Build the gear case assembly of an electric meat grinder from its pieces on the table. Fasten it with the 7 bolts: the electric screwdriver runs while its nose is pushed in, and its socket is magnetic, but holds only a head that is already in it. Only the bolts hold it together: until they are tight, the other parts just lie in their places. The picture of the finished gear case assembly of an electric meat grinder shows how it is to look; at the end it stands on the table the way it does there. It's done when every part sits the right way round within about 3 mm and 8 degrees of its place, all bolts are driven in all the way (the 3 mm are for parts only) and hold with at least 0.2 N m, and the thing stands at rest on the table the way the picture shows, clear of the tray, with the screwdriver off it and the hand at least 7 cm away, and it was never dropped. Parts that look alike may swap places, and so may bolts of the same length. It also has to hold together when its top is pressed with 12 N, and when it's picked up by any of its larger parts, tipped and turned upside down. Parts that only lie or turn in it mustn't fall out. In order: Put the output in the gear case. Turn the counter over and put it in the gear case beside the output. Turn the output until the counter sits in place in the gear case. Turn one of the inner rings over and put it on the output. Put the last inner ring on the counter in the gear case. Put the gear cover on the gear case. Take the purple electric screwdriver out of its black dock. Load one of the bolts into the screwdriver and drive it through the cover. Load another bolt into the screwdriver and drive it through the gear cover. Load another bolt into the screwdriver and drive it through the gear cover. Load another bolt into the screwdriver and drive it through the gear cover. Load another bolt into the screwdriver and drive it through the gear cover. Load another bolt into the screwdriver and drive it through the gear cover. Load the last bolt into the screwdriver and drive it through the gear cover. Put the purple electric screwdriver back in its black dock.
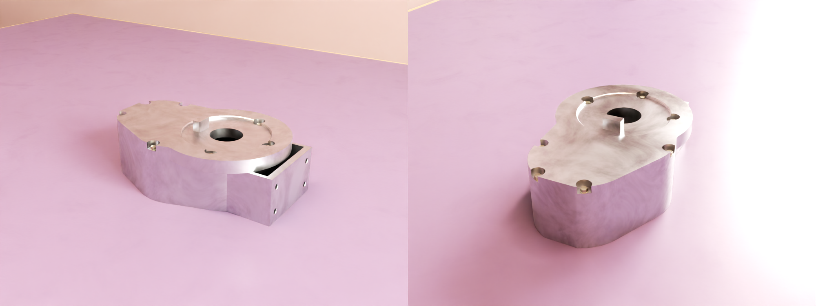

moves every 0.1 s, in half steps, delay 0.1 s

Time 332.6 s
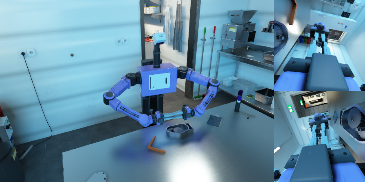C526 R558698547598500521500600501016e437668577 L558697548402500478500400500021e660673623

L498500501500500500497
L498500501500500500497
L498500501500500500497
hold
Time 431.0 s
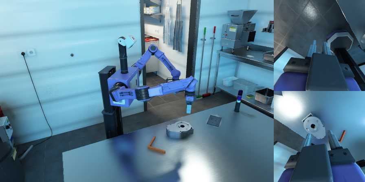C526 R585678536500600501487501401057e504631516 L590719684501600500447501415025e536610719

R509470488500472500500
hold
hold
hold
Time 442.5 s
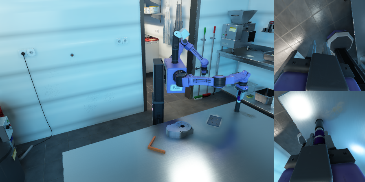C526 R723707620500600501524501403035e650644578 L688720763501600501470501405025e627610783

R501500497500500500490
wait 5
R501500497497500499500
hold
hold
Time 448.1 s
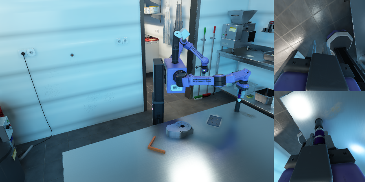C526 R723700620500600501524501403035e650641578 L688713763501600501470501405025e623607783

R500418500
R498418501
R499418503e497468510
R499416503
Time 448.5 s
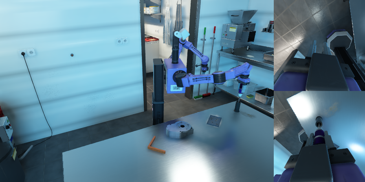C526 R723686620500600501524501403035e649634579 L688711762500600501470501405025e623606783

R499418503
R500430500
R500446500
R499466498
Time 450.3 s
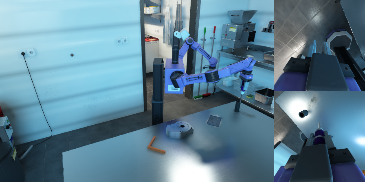C526 R705671586500600501500501400035e625629563 L706711732500600500448501415025e646607767

R471496462500508500500 L515500460499508498500 B500500432
R471496466500508500500 L512498462499508498500 B500500427
R473498472500508500500 L507498466499506498500 B500500423
R475498479 L502498471500506500500 B500500421
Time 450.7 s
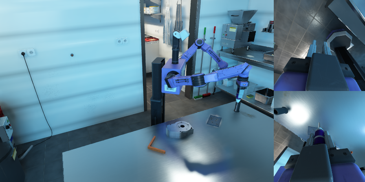C526 R677671554500600501474501404035e594629551 L716711695501600500427501431025e667607744

R480496486500504500500 L501500480 B500500419
R484496491 L502498487 B500500419
L499500492500502500500 B500500419
B500500421
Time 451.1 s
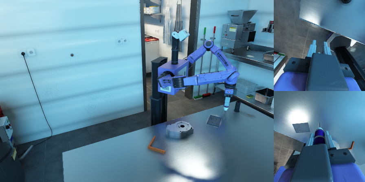C526 R641671530501600501449501414035e560629549 L716711657500600500412501453025e681608716

R501496502 L499500503 B500500423
R508496505 L502498510499498498500 B500500427
R516496509498498501500 L504498518 B500500433
R525496510498496501500 L506498523498496501500 B500500439
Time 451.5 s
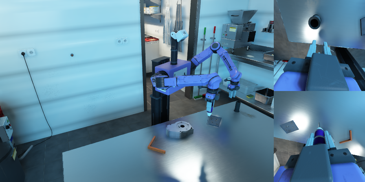C526 R609671519501600501432501427035e533628554 L709711626501600500404501473025e688607692

R531496510500494500500e530504500 L508500529498494501500 B500500445
R538496510500494500500 L512500534500492500500 B500500453
R542498510500492500500 L516500537500492500500 B500500461
R548498510500492500500 L520500542500492500500 B500500470
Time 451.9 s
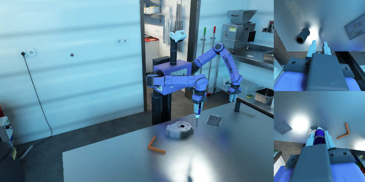C526 R591670516501600501424501435035e521629561 L702711612501600500401501483025e689607679

R553498511500490500500 L521500546500490500500 B500500479
R557496511498490501500 L522500547500490500500e507500542 B500500489
R559496510498490501500 L522500549500490500500
R553496511498490501500 L521500546500490500500
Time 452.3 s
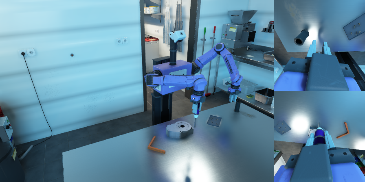C526 R594671516500600501425501433035e525628563 L704711614501600499402501482025e690607681

R541496508500492500500 L516500537
R525498504 L508500523
R511498502 L502500512502498499500
hold
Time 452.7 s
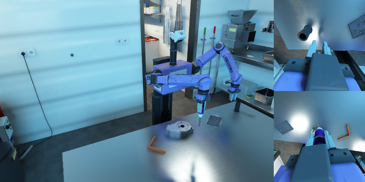C526 R600670517500600501428501431035e530628563 L706711619501600500402501479025e691606685

hold
hold
hold
hold
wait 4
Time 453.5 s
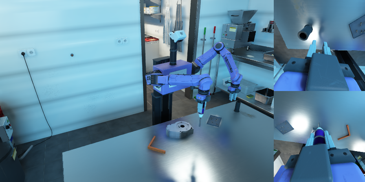C526 R600670517500600501428501431035e530628563 L706711619501600500402501478025e690606685

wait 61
L498500501500502500497
R491500505501502497500 L495500498500508500500
R478504510505504492500 L488502491498520501497
R453510517508506482500 L478506480496540499497
R430516525514508474500 L468508469494560500497
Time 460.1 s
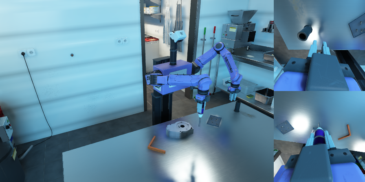C526 R598671518503600502427504432035e524629562 L705711618501600500401501485019e691607685

R409520531517512466500 L456510461492578501497e526534501
R393522535522514462500 L449512455490590502497
R388522539522514460500 L446514452489596504497
R389522540521514458500 L446516452489598506497
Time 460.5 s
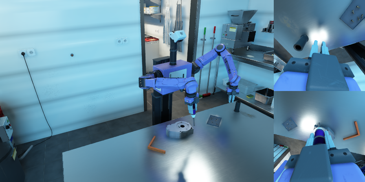C526 R583675523523597510425525438035e498635566 L698713611499600495405501531013e696613684

R391520540520516456500 L449516453490598508497
R390518538520516456500 L449516455492598507500e524548472
R387518535518514457500 L449514455493598509500
R386518533516514456500 L446514458493600509500
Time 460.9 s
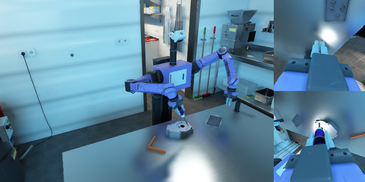C526 R564679529548586517430550449035e475646579 L689716603491599493439500579009e699621679

R391518529515514458500 L446514458495600510500
R401516527513514461500 L447516460495598510500
R423512522510510469500 L447516460498598511500
R445508514507506478500 L448518462500598511500e493538428
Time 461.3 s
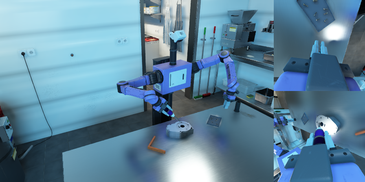C526 R546682534569570518440569460035e462654596 L680718596483598499493500600009e700627669

R471502508504504488500 L448516462502598512500
L450516461504598511500
R496498501 L451516460503598509500
L451516460505600509500
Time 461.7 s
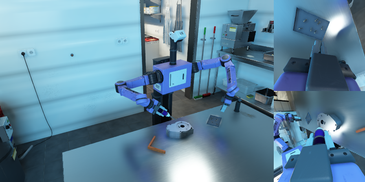C526 R541683536574565518444574463035e460655600 L671721589479597512550500587009e696633654

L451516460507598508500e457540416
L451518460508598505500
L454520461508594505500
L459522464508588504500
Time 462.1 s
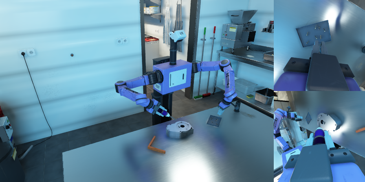C526 R540683536574565518444574463035e460655600 L663724582487595527590500544009e687639640

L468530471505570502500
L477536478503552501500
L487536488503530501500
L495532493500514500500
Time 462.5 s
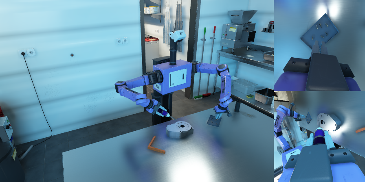C526 R540683535574565518444574463035e460655600 L657730577498594534600500505009e680645631

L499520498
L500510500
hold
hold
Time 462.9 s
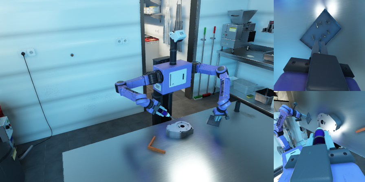C526 R540683536574565518444574463035e460655600 L657733576499594534600500501009e679647631

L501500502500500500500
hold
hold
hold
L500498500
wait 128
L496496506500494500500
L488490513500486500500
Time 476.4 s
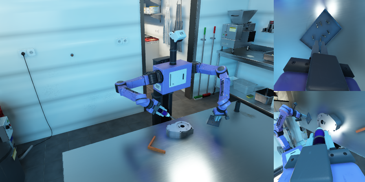C526 R540683536574565518444574463035e460655600 L657733576499594534600500501009e679646631

L478484523500470500500e517484517
Re500498500 L468482529500454500500
L465490532500444500500
L468500529500442500500
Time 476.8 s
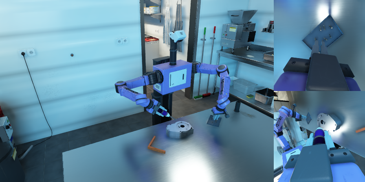C526 R540683536574565518445574463035e460655600 L653731580493594533598500520009e682643634

L478514521500452500500
L487518511501464502500e513508512
L495516504501480502500
hold
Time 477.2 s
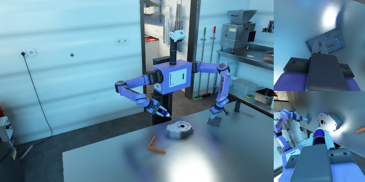C526 R540683536574565518444574463035e460656600 L649733583484594530589500546009e685643636

hold
hold
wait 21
L498504501500502500500
L498512501500506500500
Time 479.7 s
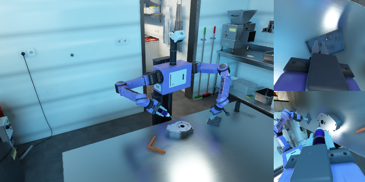C526 R540683536574565518444574463035e460656600 L649733583483594530588500548009e685643636

L498522501500508500500
L498530501499510498500
L500530500
L499526498
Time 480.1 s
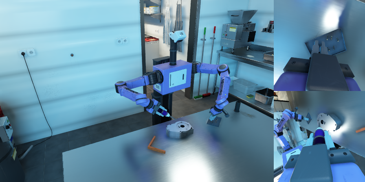C526 R540683536574565518444574463035e460656600 L649737583485594531590500543009e683646635

L499518498498502501500
hold
L502504499
L502502499500500500500
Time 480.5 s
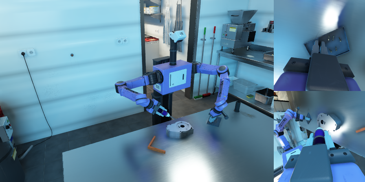C526 R540683536574565518444574463035e460656600 L649740583486594530591500542009e683647634

hold
L502502499500500500503
L502502499500500500503
L503502501500500500489
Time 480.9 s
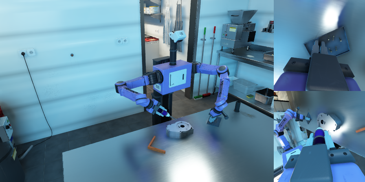C526 R540683536574565518444574463035e460656600 L649740583486594530591500542012e683647634

hold
hold
hold
hold
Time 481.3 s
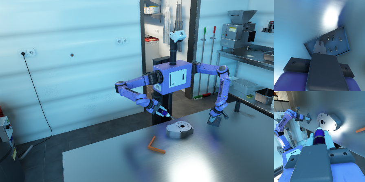C526 R540683536574565518444574463035e460656600 L649740583486594530591500542002e683647634

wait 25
L501496502
L499486503
L497474499497494499500
L495464498495484498500
L489464493492466495500
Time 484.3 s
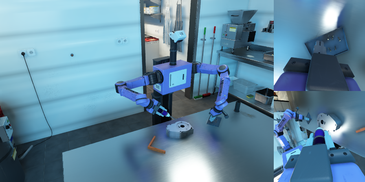C526 R540683535574565518444574463035e460656600 L648737582485595529589500545002e684644635

L488468490488448490500e511462519
L484478485484430485500
L483486483482418481500
L483492483482410479500
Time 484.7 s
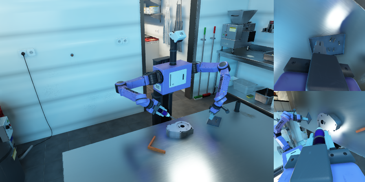C526 R540683536574565518444574463035e460656600 L646732580485598515566499575002e685637638

L483492483485408476500e468438495
L486492486489406474500
L487492488492406471500
L488492490495406470500
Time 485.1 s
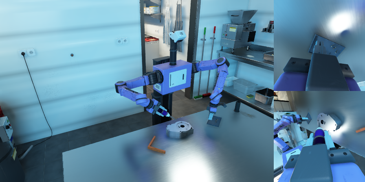C526 R540683536574565518444574463035e460656600 L643731578496600501517499599002e677626636

L486490492502408470500
L486490492506408470500e401466462
L485490495509406471500
L485492495511406472500
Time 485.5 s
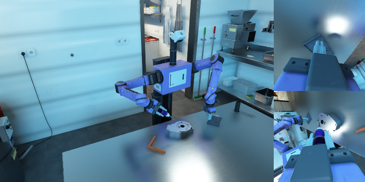C526 R540683536574565518444574463035e460656600 L640730576512599506462499593002e660618629

L482492498516406475500
L480490499520406478500e435530466
L478490499523406481500e461544468
L477490500526408484500e481556471
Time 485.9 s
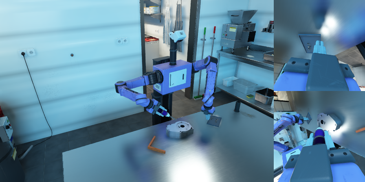C526 R540683536574565518444574463035e460656600 L637728576517595525418499557002e648622623

L475490501528408488500e497566474
L472490500529408492500e507570478
L470488498528406496500
L469488496530406500500
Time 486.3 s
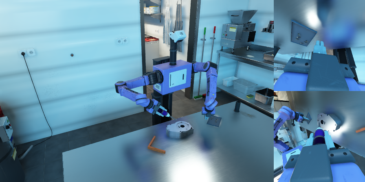C526 R540683535574565518444574463035e460656600 L632726576502588547400499505002e648633619

L466490495529406504500
L465492491529408509500
R503498501 L466492489528406513500
R508498505 L464494490526406518500
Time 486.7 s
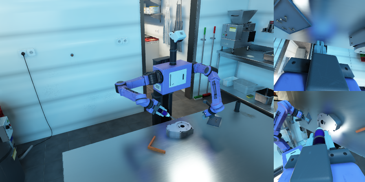C526 R540683535574565518444574463035e460656600 L626724574470579554412500452002e651641618

R521498510 L464496488523406522500
R541496519 L461496487519406523500
R562496529 L462496484515406524500
R581496536 L465498481512406528500
